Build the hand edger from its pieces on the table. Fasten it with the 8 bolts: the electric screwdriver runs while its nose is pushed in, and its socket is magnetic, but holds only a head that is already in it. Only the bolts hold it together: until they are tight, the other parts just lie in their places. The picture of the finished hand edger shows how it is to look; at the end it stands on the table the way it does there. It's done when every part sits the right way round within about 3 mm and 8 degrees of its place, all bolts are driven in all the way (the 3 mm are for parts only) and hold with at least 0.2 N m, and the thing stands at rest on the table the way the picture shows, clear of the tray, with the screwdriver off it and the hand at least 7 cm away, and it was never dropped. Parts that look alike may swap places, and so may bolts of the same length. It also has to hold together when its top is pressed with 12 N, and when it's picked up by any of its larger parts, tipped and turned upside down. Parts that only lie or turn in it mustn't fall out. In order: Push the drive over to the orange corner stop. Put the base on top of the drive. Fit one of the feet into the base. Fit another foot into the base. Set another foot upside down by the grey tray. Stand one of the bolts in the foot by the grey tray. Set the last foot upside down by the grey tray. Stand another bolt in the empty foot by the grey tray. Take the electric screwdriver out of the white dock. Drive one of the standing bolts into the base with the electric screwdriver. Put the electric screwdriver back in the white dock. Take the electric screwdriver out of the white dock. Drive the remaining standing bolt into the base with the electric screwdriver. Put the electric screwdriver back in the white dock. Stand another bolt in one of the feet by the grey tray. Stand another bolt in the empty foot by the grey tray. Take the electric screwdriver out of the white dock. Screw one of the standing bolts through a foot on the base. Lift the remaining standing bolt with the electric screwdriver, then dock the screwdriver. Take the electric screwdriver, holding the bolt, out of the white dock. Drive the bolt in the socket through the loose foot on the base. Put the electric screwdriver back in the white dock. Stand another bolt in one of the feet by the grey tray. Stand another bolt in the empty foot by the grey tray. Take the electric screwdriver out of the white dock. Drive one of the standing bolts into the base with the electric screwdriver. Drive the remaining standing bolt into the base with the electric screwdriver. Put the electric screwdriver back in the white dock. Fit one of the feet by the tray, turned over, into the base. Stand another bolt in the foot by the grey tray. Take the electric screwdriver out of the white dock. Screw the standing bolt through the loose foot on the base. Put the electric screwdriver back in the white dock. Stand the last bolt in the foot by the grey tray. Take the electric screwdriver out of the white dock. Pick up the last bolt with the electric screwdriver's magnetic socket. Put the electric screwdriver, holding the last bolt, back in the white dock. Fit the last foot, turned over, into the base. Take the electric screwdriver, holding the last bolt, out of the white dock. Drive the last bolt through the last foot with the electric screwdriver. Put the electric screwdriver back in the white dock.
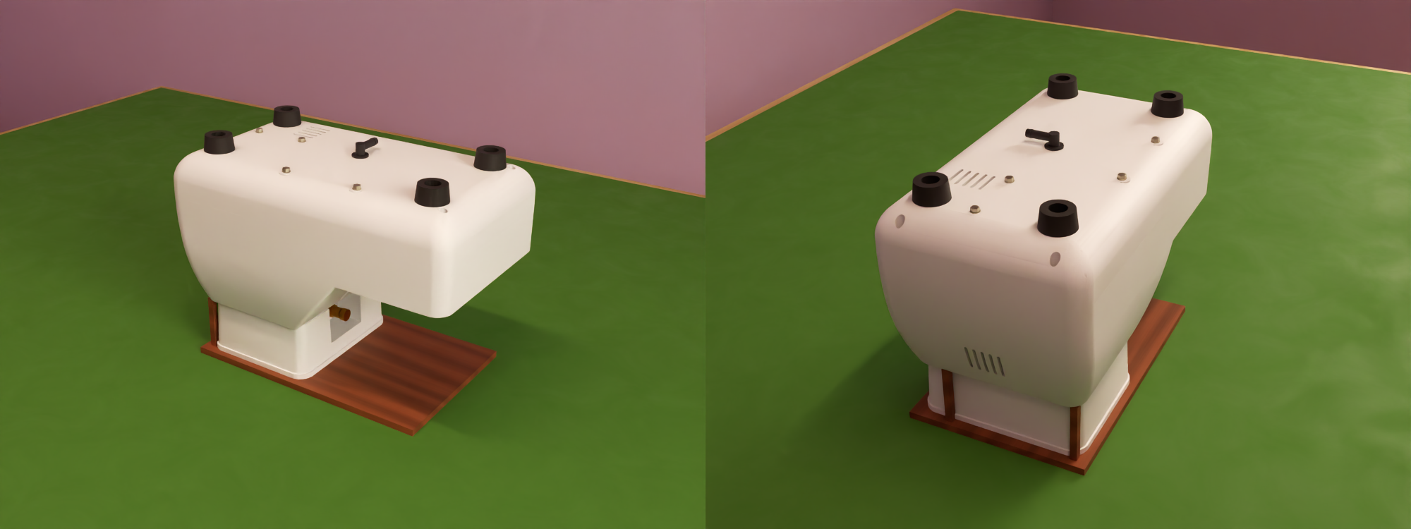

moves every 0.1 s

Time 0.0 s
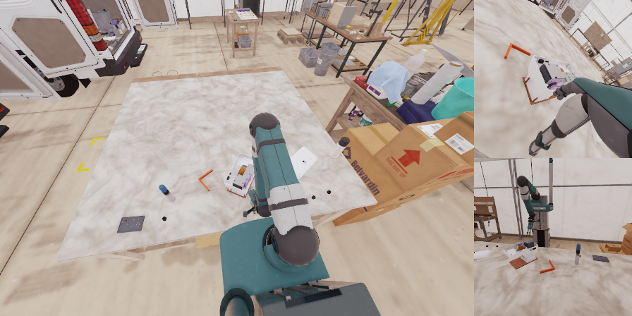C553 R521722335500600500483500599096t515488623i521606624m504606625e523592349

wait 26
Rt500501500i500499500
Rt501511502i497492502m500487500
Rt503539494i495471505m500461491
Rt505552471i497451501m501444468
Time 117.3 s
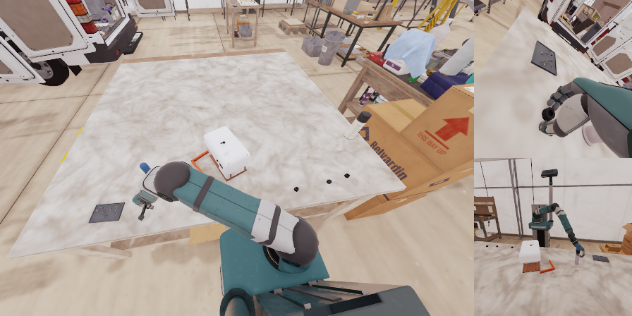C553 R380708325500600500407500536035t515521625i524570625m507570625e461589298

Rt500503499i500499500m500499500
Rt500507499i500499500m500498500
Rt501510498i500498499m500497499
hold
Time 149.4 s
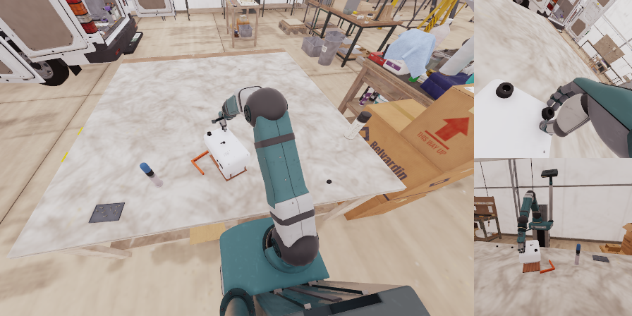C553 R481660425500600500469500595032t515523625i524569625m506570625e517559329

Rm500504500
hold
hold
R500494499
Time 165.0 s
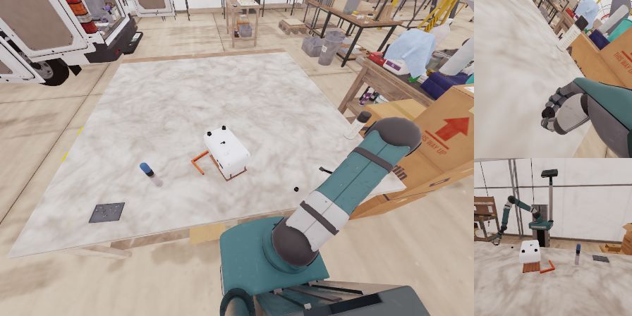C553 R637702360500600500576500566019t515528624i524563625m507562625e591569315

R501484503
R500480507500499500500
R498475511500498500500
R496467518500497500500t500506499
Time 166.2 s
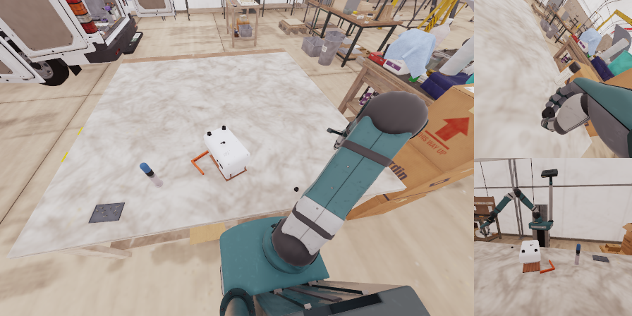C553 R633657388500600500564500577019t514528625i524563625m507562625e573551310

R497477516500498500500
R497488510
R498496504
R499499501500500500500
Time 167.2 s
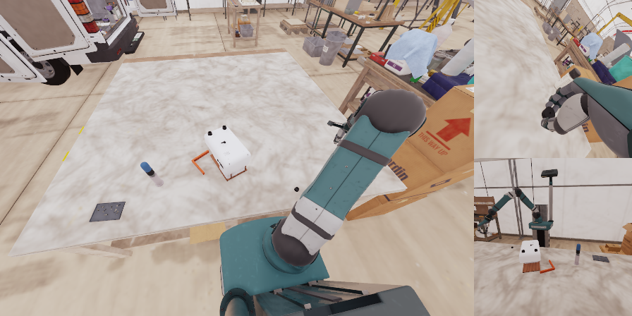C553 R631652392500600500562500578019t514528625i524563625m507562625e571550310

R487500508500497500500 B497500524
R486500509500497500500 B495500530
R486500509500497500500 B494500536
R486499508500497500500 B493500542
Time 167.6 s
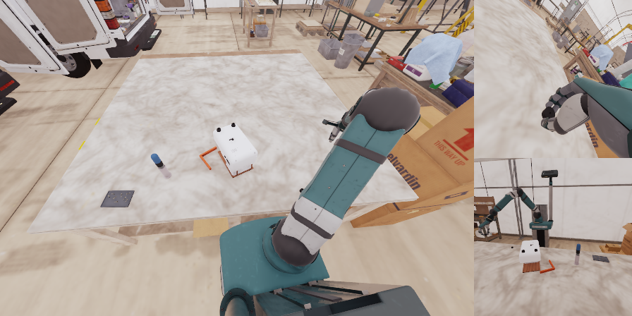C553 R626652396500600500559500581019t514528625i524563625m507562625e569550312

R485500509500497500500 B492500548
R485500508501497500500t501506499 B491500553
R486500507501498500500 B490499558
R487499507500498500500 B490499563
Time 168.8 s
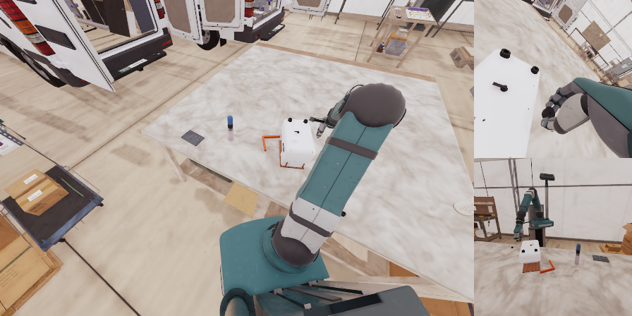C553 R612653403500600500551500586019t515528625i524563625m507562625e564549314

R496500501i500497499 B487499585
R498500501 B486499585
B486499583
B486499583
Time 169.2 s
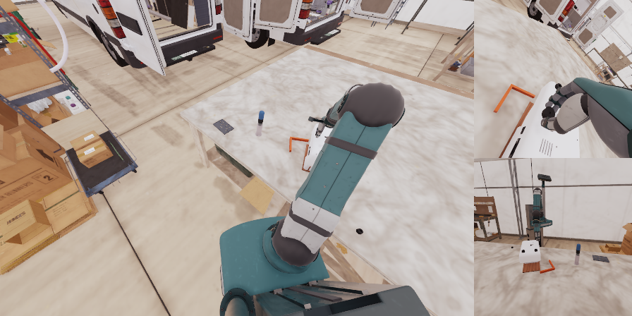C553 R611653403500600500550500586019t515528625i524562625m507562625e564549314

R502500499 B487499581
R503500499 B487499578
R505500498500501500500 B488499575
R506500497 B488499573
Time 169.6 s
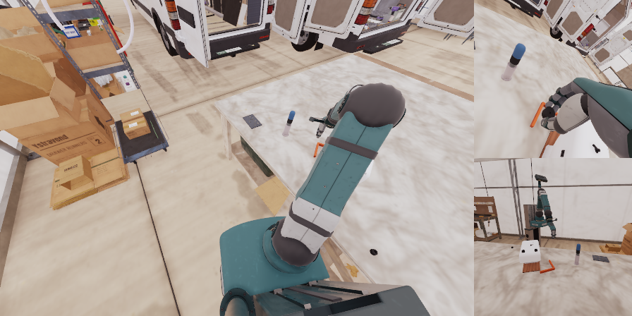C553 R612653403500600500551500586019t515529625i524562625m507562625e564549314

R507500497500502500500 B489499569
R509500496 B489499564
R510499495500502500500 B490499559
R511500494500502500500 B491499554
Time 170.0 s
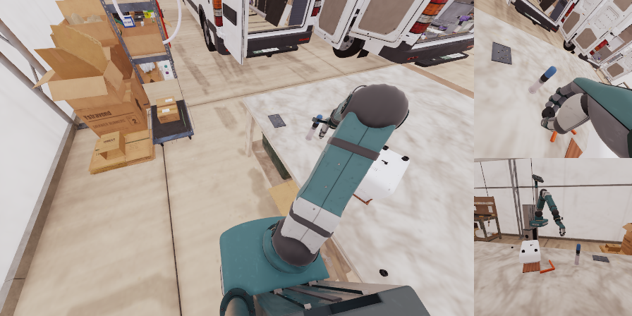C553 R616652401500600500553500585019t515529625i524562625m507562625e565549314

R511500495500502500500 B492499549
R512500495500502500500 B493499543
R514500493500503500500 B494499537
R514500492500503500500 B495499531
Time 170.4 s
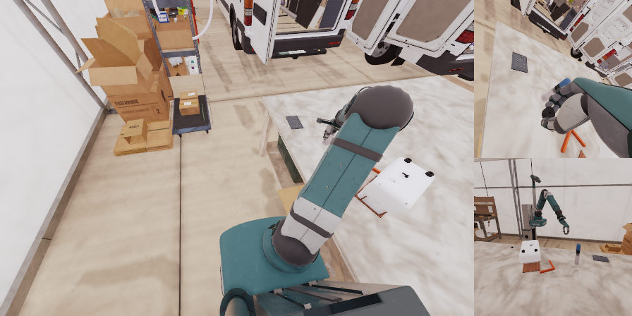C553 R620652399500600500556500583019t515529625i524562625m507562625e567549313

R514500492500503500500 B496499525
R515500492500503500500 B497499518
R515500491500503500500 B498499512
R515500491500503500500
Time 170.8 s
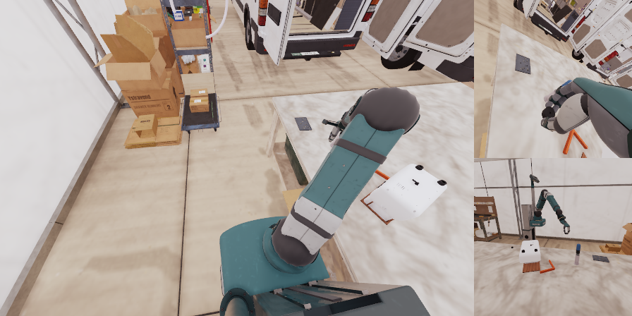C553 R627653395500600500560500580019t515529625i524562625m507562625e569550312

R514500491500503500500 B504499501
R512500493 B511499500
R507501497 B520499502
R502501500 B529500504
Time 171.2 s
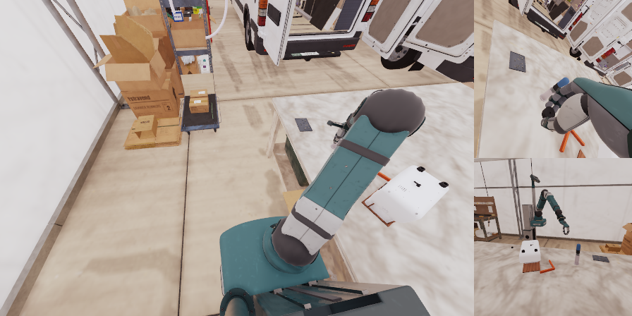C553 R631652392500600500562500578019t515529625i524562625m507562625e571550311

R499500501500500500500 B537500506
R497500502 B543500505
R499500500 B550500504
B556500504
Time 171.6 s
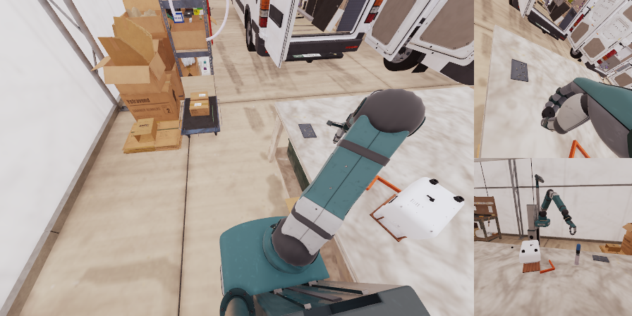C553 R631652392500600500562500578019t515529625i524562625m507562625e571550311

B561500504
B565501504
R500500500 B568501504
B570501502
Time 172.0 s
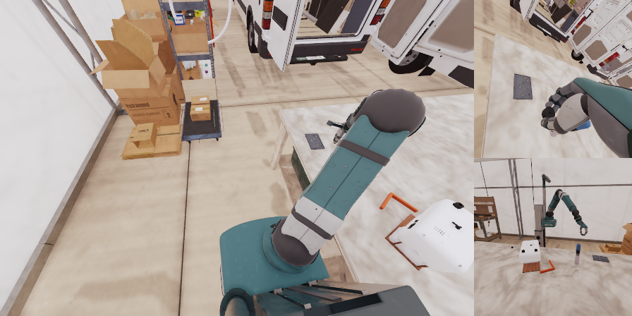C553 R631652392500600500562500578019t515529625i524562625m507562625e571550310

R501500499 B571501502
B570501501
R501500499 B568501500
R502499498 B566501500
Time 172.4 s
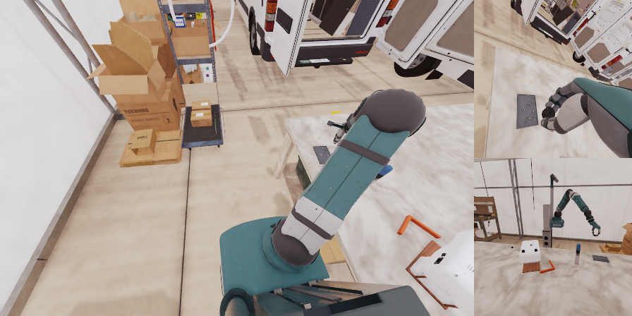C553 R631652392500600500562500578019t515529625i524562625m507562625e571550310

R502500499 B562500500
R501500499 B557500499
B552500500
B546500501
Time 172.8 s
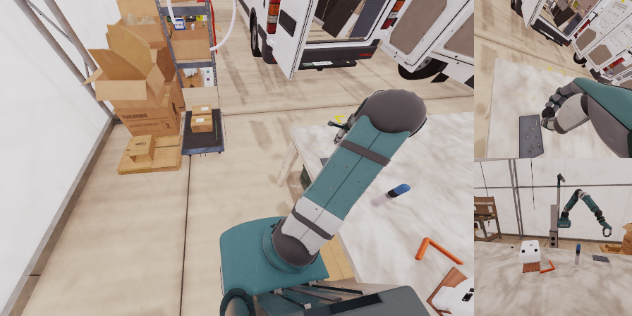C553 R632653391500600500562500578019t515529625i524562625m507562625e571550310

B539500500
B531500500
B523500500
B514500500
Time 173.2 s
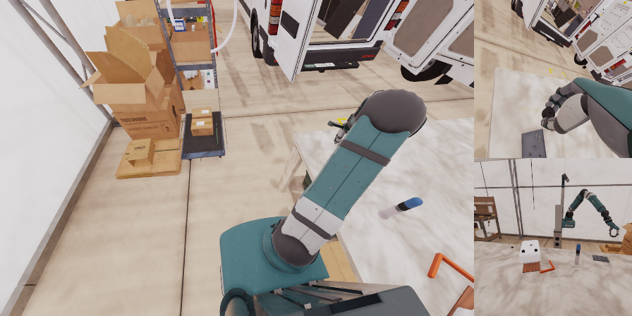C554 R632653391500600500562500578019t515529625i524562625m507562625e571550310

hold
R502499498500501500500 B501500496
R505499496 B501500489
R509500494500502500500 B502500482
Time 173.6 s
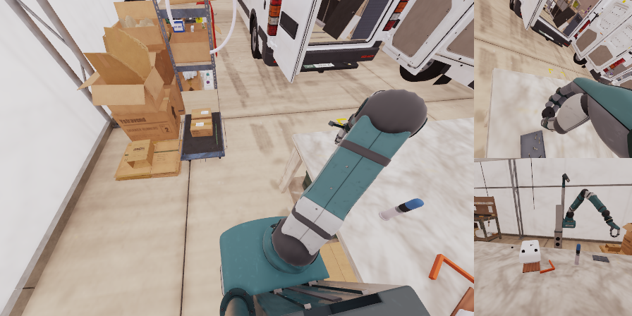C553 R633652391500600500563500578019t515529625i524562625m507562625e571550310

R512501492500503500500 B502500476
R513500490500503500500t500506498 B503500470
R514500490500503500500 B503500463
R513500491500503500500 B504500458
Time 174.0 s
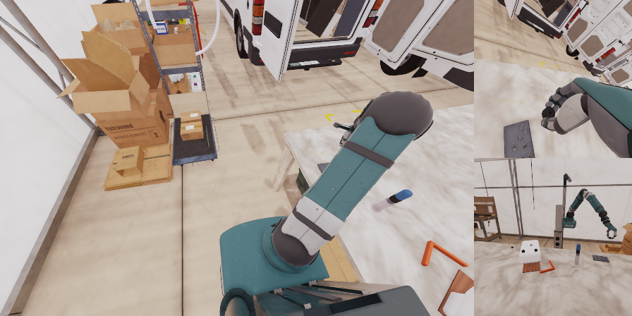C553 R638652387500600500566500575019t515529624i524562625m507562625e573550309

R513500490500503500500 B505500452
R513500490500503500500 B506500447
R512500490500503500500t500505499 B506500441
R511500491 B506500437
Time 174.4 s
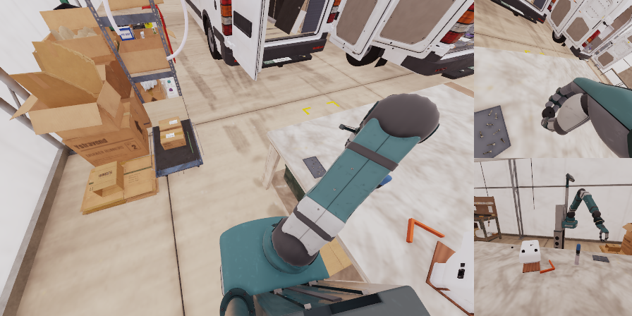C553 R644653383500600500570500572019t515529624i524562625m507562625e575550307

R511500491500502500500 B507500432
R510500492500502500500 B508500429
R509500493500502500500 B508500425
R508500493 B508500422
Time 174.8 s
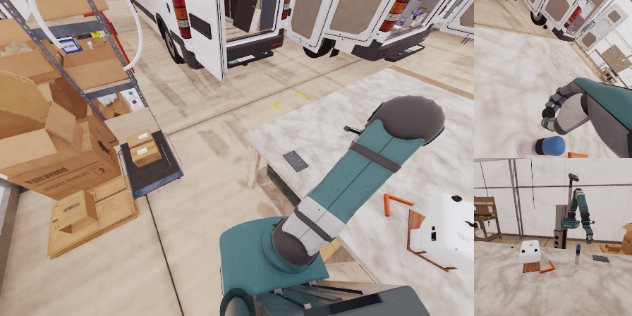C553 R648653379500600500572500569019t514529624i524562625m507562625e577551306

R507499493500502500500 B508500419
R506499495 B508500418
R505500496t501506499 B509500416
R504500496500501499500 B509500415
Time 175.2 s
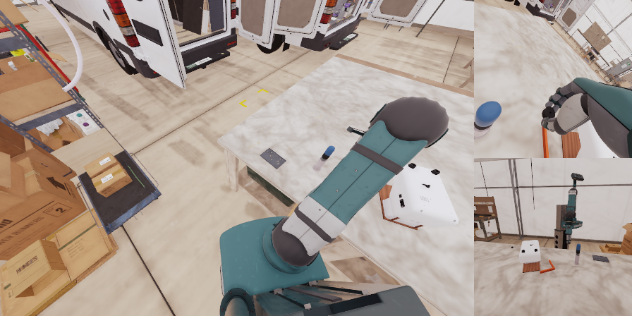C553 R650652377500600500573500568019t514529624i524562625m507562625e578551306

R503500497 B509500414
R502500497m499497499 B509499414
B509500415
R500500500 B509500416
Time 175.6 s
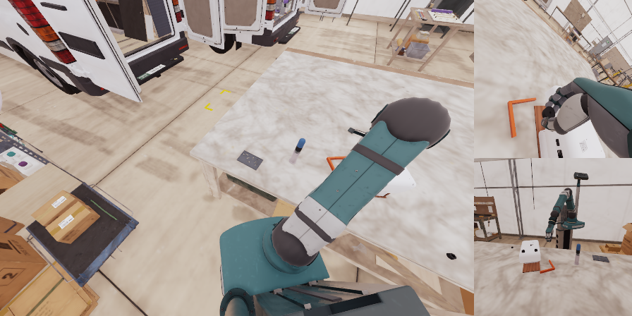C553 R651653376501600500574500568018t515529624i524562625m506562625e578551305

R498499502500500500500m500497499 B509500418
R497499503 B509500420
R496500503500499500500 B508500423
R495500504 B507500427
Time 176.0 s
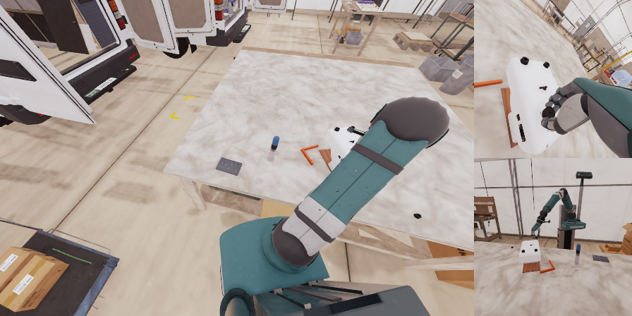C553 R650653377501600500573500568018t515529624i524562625m506562625e578550305

R494500505500499500500i499497499 B507500432
R492500507500498500500t500505499 B507500436
R491500508500498500500 B507500440
R491500507500498500500 B506500445
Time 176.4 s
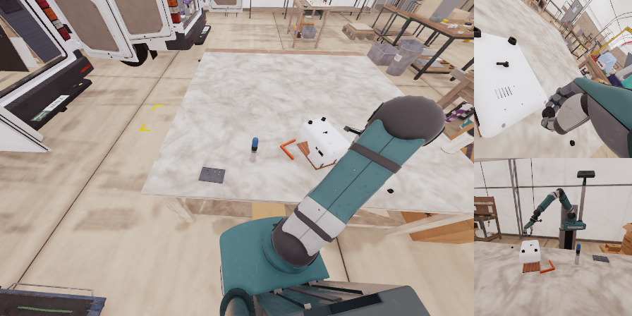C553 R647653380500600500571500570018t515529624i524562625m506562625e576550306

R490500508500498500500 B505500452
R489500509500497500500 B505500458
R487499510500497500500 B504500464
R487500510500497500500 B503500470
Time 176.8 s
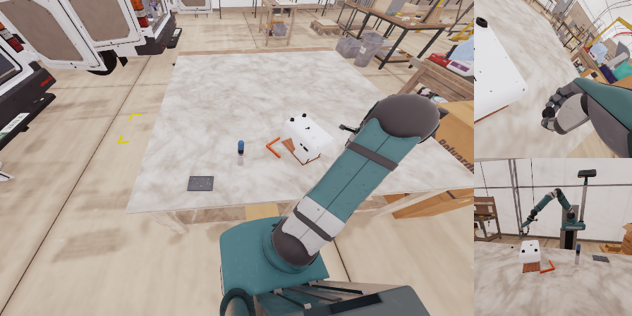C553 R642652384500600500569500573018t515529624i523562625m506562625e575550308

R487500510500497500500 B503500477
R486500511500497500500 B502500484
R485500511500497500500 B501500491
R485500510500497500500
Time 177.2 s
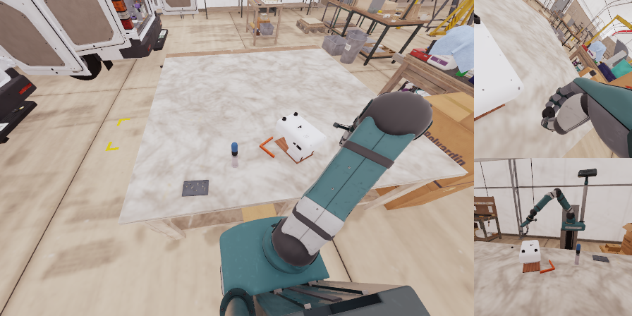C553 R637653388500600500565500576018t515529624i523562625m506562625e573550309

R486500509500497500500
R489500507500498500500
R493500505
hold
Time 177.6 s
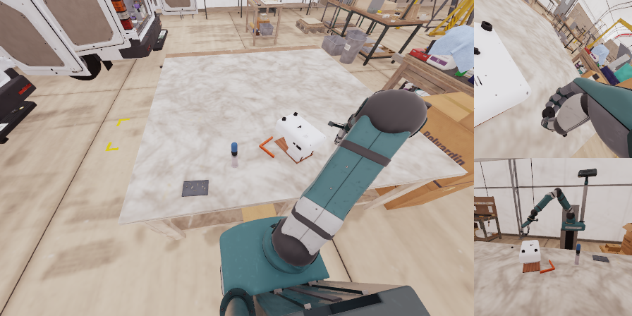C553 R632653391500600500563500578018t515529624i523562625m506562625e571550310

R500500501500500500500
hold
hold
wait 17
Rt499505499
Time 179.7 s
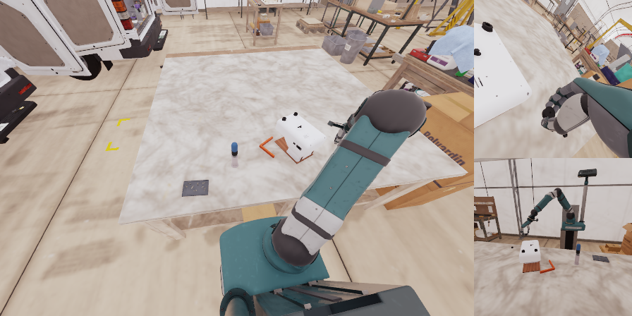C553 R632653392500600500563500578018t515529624i523562625m506562625e571550310

hold
hold
Rt500506499
Rt501506499
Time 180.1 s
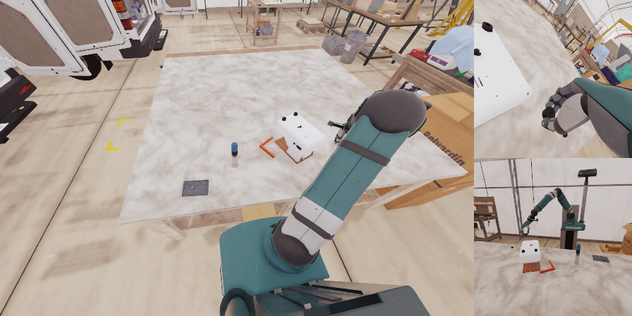C553 R632653392500600500563500578018t514529624i523562625m506562625e571550310

hold
hold
hold
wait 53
B501500498
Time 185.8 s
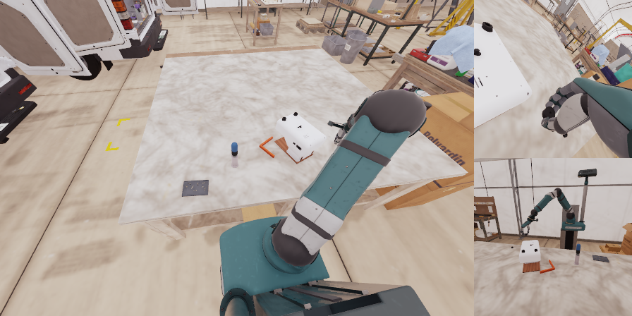C553 R632653392500600500563500578018t514529624i523562625m506562625e571550310

R504500497500501500500t501506499 B507500489
R512500492500503500500 B514500476
R518501490500504500500 B517500471
R513501492m500497498 B512500479
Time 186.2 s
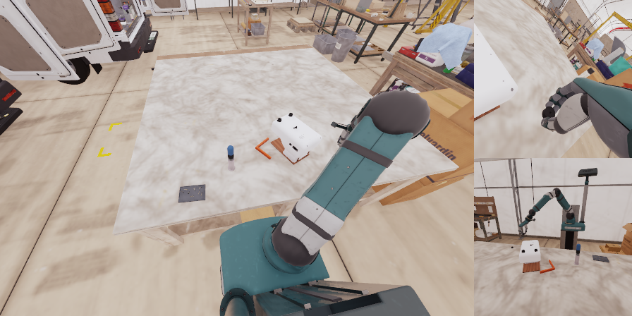C554 R636653389500600500566500576018t514529625i523562625m506562625e573550309

R499499499500499500500
R487498507500497500500
R484499510500497500500m500497499
R489501508500498500500
